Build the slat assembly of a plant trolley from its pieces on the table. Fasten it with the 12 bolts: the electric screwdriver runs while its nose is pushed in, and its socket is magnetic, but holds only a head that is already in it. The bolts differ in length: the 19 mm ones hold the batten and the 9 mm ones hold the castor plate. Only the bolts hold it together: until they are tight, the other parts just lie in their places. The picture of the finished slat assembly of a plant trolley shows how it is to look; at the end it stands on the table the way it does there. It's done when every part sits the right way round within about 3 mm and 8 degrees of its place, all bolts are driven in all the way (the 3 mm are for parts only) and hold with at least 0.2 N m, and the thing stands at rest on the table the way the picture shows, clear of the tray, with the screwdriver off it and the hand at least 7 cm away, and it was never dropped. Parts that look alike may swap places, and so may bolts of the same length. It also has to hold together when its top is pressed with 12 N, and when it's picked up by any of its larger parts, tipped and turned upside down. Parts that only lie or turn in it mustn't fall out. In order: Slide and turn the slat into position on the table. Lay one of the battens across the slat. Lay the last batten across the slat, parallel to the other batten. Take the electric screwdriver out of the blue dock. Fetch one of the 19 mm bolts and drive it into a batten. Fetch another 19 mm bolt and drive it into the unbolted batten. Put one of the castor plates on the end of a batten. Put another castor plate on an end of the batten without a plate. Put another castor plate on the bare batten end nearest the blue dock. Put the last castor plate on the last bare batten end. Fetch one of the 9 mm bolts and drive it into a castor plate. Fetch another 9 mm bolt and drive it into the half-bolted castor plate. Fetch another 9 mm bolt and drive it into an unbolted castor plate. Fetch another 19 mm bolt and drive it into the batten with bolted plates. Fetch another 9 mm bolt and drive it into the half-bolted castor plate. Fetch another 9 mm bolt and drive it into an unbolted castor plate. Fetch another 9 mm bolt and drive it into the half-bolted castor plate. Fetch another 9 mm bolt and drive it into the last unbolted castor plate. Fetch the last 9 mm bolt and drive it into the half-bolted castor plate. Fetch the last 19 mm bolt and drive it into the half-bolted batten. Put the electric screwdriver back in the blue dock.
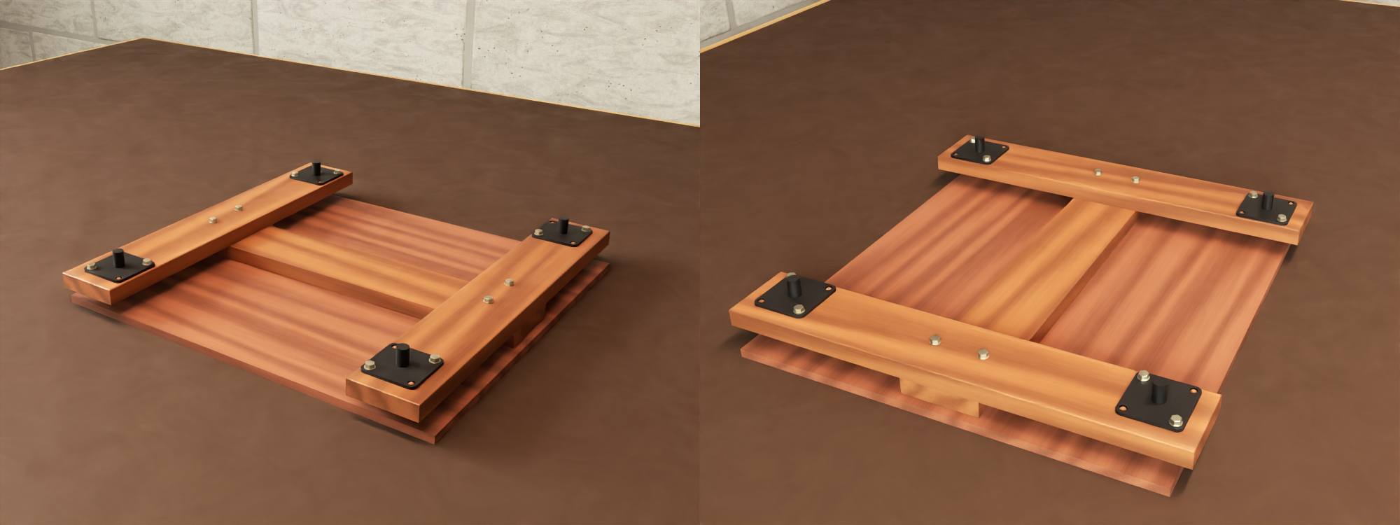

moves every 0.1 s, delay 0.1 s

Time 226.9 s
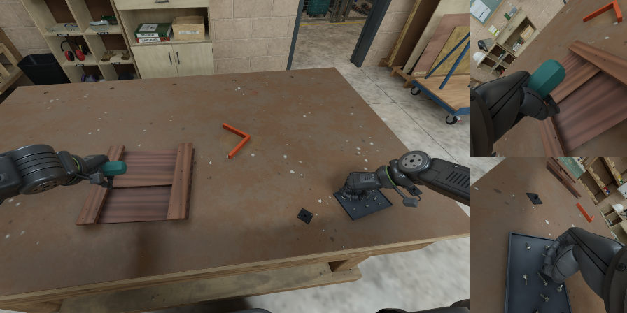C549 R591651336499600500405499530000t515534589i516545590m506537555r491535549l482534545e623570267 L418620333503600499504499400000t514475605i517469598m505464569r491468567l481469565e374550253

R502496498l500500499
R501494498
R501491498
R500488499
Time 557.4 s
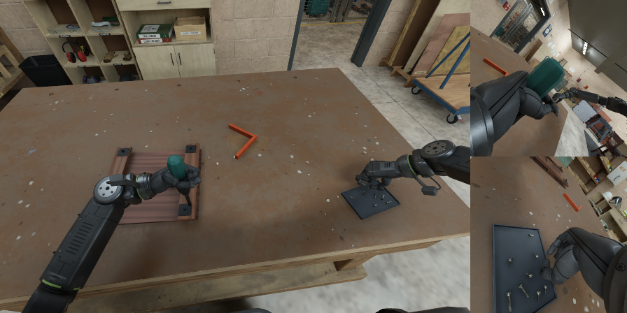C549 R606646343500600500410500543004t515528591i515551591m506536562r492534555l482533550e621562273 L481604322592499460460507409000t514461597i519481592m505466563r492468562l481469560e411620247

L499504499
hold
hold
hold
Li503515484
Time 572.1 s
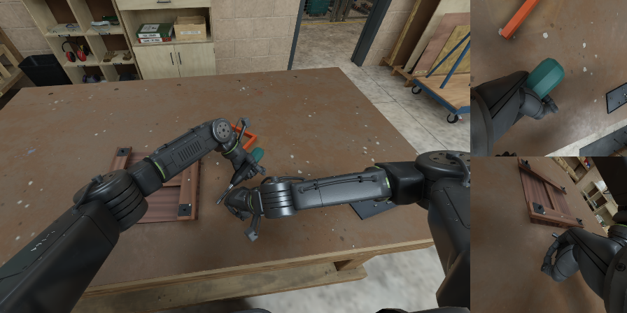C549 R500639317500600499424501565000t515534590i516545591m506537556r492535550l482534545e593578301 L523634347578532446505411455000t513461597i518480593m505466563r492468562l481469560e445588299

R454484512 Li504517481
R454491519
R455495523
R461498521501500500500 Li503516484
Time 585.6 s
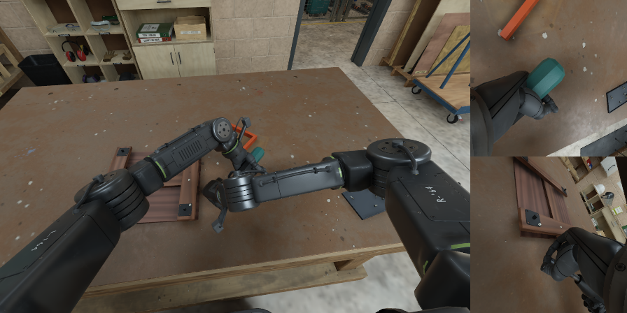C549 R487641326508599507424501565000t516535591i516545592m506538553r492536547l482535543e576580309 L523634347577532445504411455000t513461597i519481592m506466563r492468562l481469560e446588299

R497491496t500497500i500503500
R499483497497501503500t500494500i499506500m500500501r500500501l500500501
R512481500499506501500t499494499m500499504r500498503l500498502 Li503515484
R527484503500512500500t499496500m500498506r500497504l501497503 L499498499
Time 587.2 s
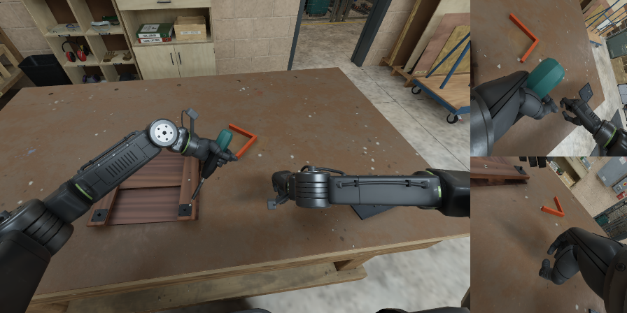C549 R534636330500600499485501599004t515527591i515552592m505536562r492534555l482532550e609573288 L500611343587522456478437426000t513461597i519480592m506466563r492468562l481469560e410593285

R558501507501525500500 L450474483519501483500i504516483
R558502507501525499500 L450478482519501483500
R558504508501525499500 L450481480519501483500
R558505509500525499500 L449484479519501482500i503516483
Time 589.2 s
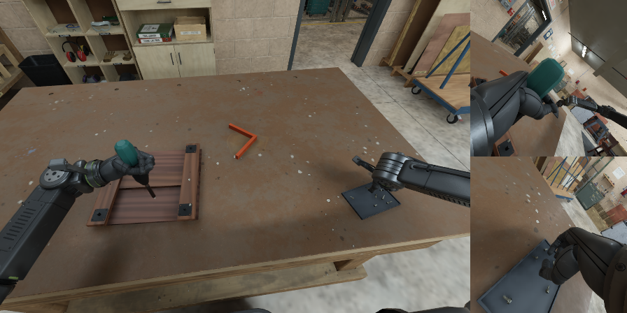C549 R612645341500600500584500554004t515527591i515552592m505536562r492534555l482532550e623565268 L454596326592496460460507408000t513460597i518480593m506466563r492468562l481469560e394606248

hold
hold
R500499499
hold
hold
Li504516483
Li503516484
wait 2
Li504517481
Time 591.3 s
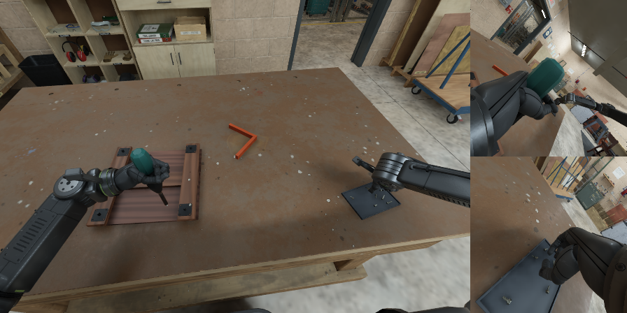C549 R612645341500600500584500554004t515527591i515552592m505536562r492534555l482532550e623565268 L466597320591496460460507409000t513461597i518480593m506466563r492468562l481469560e395608245

L522505486501500501500i504517481
L512507492
L506508495
L502506498i503516484
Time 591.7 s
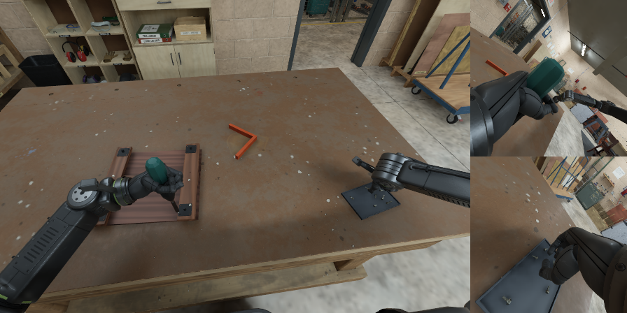C549 R612645341500600500584500554004t515527591i515552592m505536562r492534555l482532550e623565268 L473599316591496460460507409000t513461597i519481592m506466563r492468562l481469560e396610242

hold
hold
Li504518481
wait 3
L499500499
L499503499
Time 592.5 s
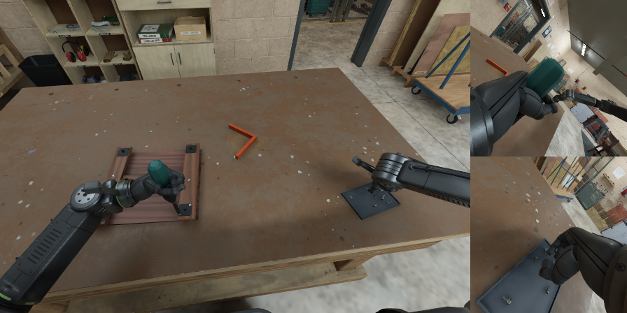C549 R612645341500600500584500554004t515527591i515552592m505536562r492534555l482532550e623565268 L473600315591496460460507409000t513461597i519480592m506466563r492468562l481469560e397611242

L499506499i504516482
L499508499i503516483
L500509498
L500509499
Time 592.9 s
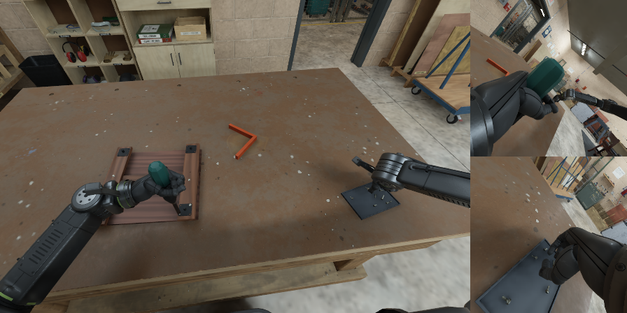C549 R612645341500600500584500554004t515527591i515552592m505536562r492534555l482532550e623565268 L473602316591497460460507409000t513461597i519481592m506466563r492468562l481469560e397611242

L500504499
hold
L500502499
hold
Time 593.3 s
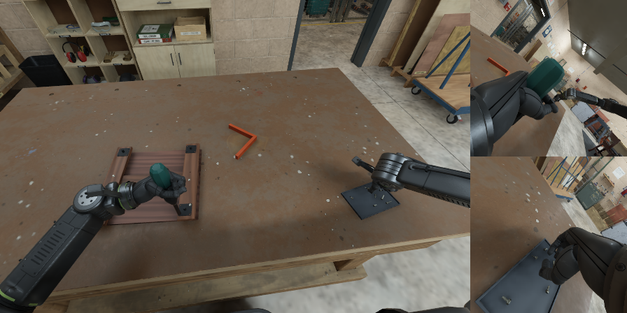C549 R612645341500600500584500554004t515527591i515552592m505536562r492534555l482532550e623565269 L473603316592497460460507409000t513461597i519481592m506466563r492468562l481469560e398612242

L499503499
hold
L498503499
Li503515484
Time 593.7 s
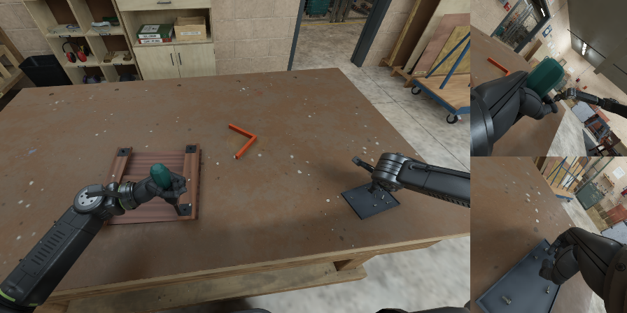C549 R612645341500600500584500554004t515527591i515552592m505536562r492534555l482532550e623565269 L473603316592497460460507409000t513461597i519481591m506466563r492468562l481469560e398612242

L498503499
L499503499
L499503498
hold
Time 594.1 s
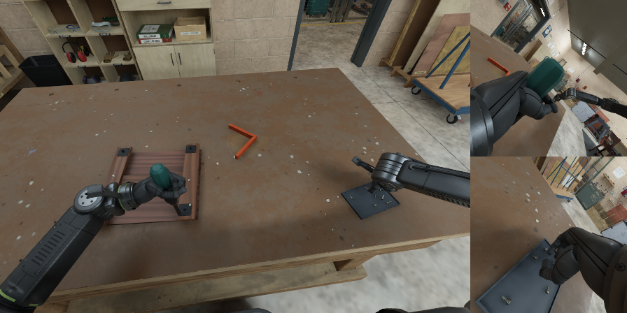C549 R612645341500600500584500554004t515527591i515552592m505536562r492534555l482532550e623565269 L473604316592497460460507409000t513461597i519481592m506466563r492468562l481469560e398612242

hold
L500503499
Li503515484
L500503500
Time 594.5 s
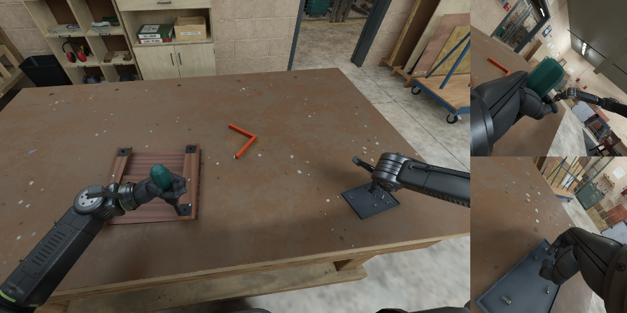C549 R612645341500600500584500554004t515527591i515552592m505536562r492534555l482532550e623565269 L474604315592498460460508409000t513461597i519481591m506466563r492468562l481469560e398612241

hold
L499503501
hold
L498503501
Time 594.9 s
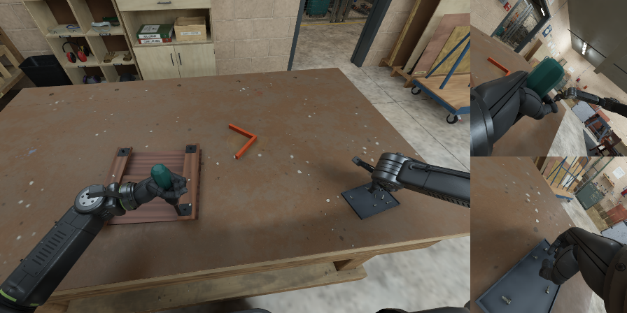C549 R612645341500600500584500554004t515527591i515552592m505536562r492534555l482532550e623565269 L474604316592498460460507409000t513461597i519481592m506466563r492468562l481469560e398612242

Li503515484
L497503500
L497503499i503515485
L497503498
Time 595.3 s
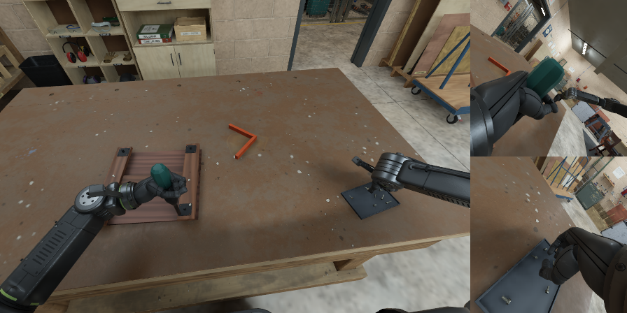C549 R612645341500600500584500554004t515527591i515552592m505536562r492534555l482532550e623565269 L473604316592497460460507409000t514461597i519481592m506466563r492468562l481469560e398612242

Li503516484
L498503497i504517482
R499499499 L499503497
hold
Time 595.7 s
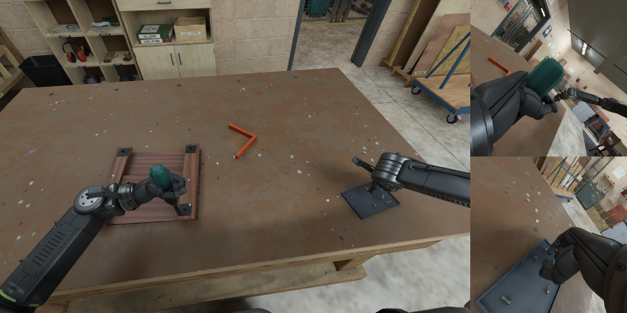C549 R611645341500600500584500554004t515527591i515552592m505536562r492534555l482532550e623565269 L473604315592497460460507409000t513461597i518480593m506466563r492468562l481469560e398612242

L500503498
hold
Li503516483
hold
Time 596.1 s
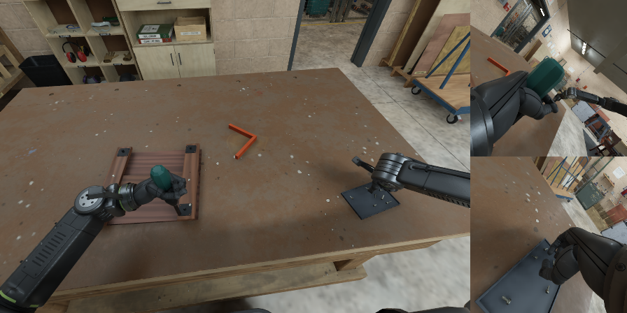C549 R612645341500600500584500554004t515527591i515552592m505536562r492534555l482532550e623565269 L473604315592498460460508409000t513461597i519481592m506466563r492468562l481469560e398612241

hold
hold
Le542531491
hold
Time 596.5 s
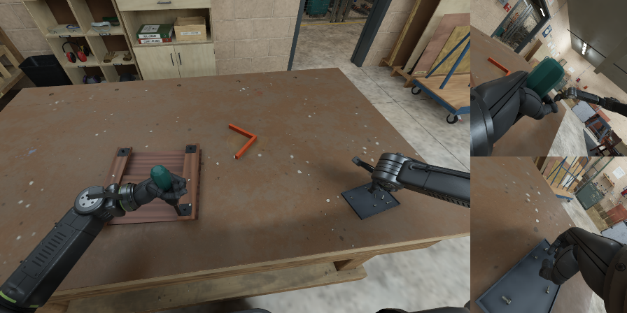C549 R612645341500600500584500554004t515527591i515552592m505536562r492534555l482532550e623565269 L474604315592498460460508409000t513461597i519481592m506466563r492468562l481469560e398612241

L499504499
hold
hold
Li503515484
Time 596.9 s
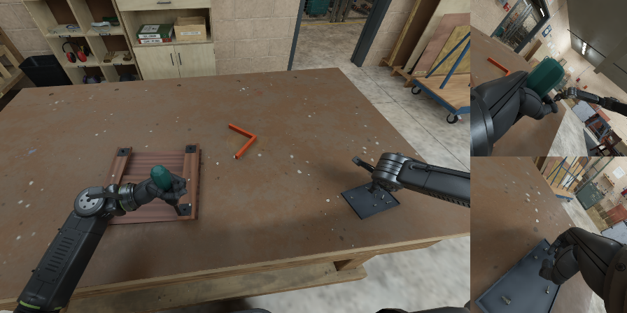C549 R611645341500600500584500554004t515527591i515552592m505536562r492534555l482532550e623565269 L473604315592498460460508409000t513461597i519481592m506466563r492468562l481469560e408619239

hold
L499504499
hold
hold
hold
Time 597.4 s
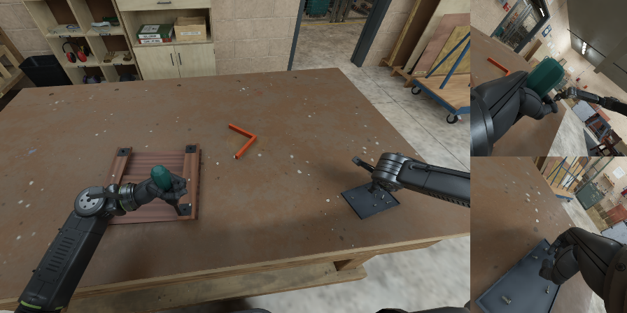C549 R611645341500600500584500554004t515527591i515552592m505536562r492534555l482532550e623565269 L474604315592499460460508409000t514461597i519481592m506466563r492468562l481469560e408620239

Lt507485493
Li503515485
hold
hold
Li504517483
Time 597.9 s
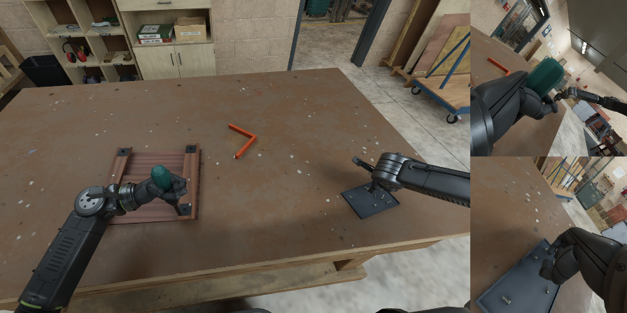C549 R611645341500600500584500554004t515527591i515552592m505536562r492534555l482532550e623565269 L474604315592499460460508409000t514461597i518480593m506466563r492468562l481469560e408620239

Lt507486494i504517482e509505498
hold
hold
hold
Li503516483
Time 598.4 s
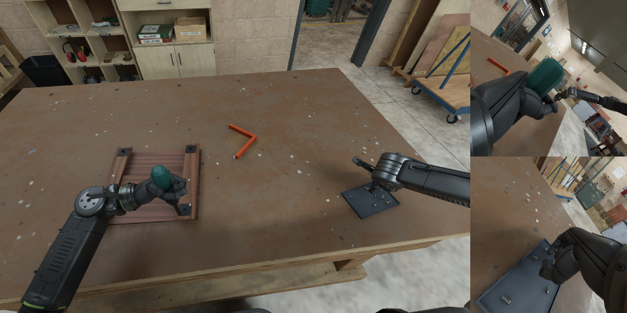C549 R611645341500600500584500554004t515527591i515552592m505536562r492534555l482532550e623565269 L474605315591499460460508409000t514461597i519480592m506466563r492468562l481469560e410620239

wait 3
R499499500500501500500
R498501501500503500500
R496503503500507500500 Lt507485493
R494505505500511500500
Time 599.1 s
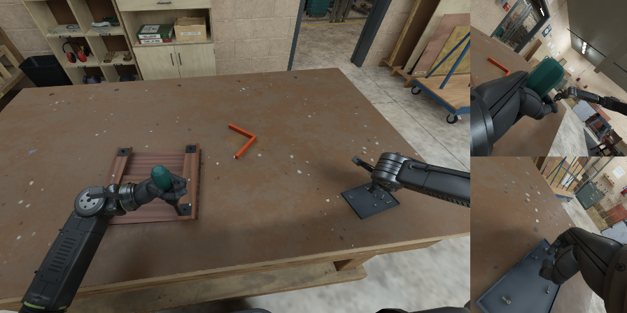C549 R611646341500600500585500553004t515527591i515552592m505536562r492534555l482532550e622565269 L474605315591499460460508409000t514461597i519481592m506466563r492468562l481469560e410621239

R493507507500513500500 Li503515484
R492508507500513499500
R493509506500511499500
R495510504
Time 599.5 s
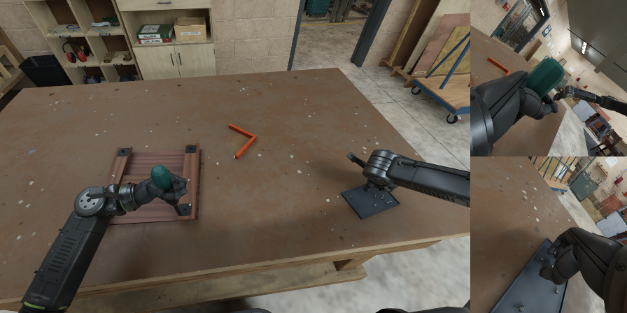C549 R610648343499600500591501542004t515527591i515552592m505536562r492534555l482532550e620568274 L474605315592499460460508409000t514461597i519481592m506466563r492468562l481469560e410621239

R497510502500504500500 Lt507486494
R498508500
hold
Lt507485494i503515485
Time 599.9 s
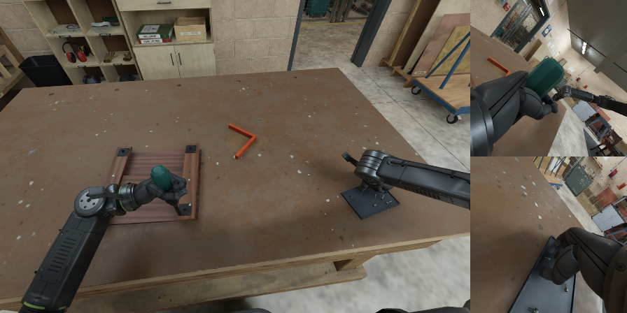C549 R609651344500600500593501536004t515527591i515552592m505536562r492534555l482532550e618571276 L474605315591499460460508409000t514461597i519481591m506466563r492468562l481469560e410621239

hold
R499500500
Lt507485493i504517482
hold
Ri500499501
hold
Li503516483
Lt507486494
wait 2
R499499499t500501499i500499500
Rt500504498i500496498m500500499r500500498l500501499
Rt501505498i501495498m500500497l500500498
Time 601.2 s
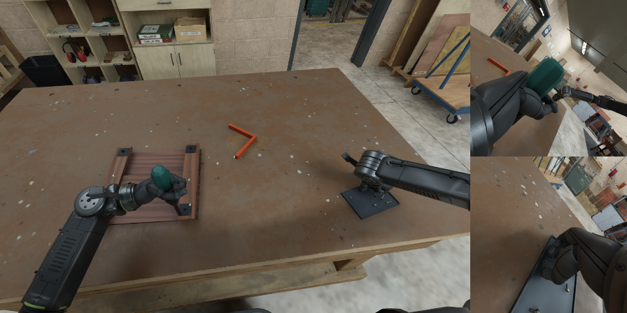C549 R609651344500600500593500536004t515527591i515551592m505536562r492534555l482532550e618571277 L474605315591499460460508409000t514461597i519481592m506466563r492468562l481469560e410621239

Rt501505498i501495498r500500497
R499499500i501496499m500500497l501500498
R499500500t500503499m500500497r500500498l501500498 Li503515484
Rt500502500r500500498
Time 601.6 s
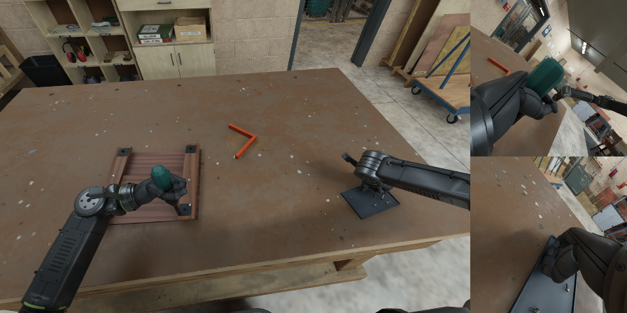C549 R609651344499600500593501536000t515533588i516546590m505536559r492533553l482533548e618571276 L474605315591499460460508409000t514461597i519481591m506466563r492468562l481469560e410621239

Ri500498499m500500497r500500498l500500498 Li503515485
Rt500503499i500497499r500500498l500500498
Rt500503499m500500498r500500498 Li503516484
Ri500497499m500501498r500500498l500501498 Li504517482
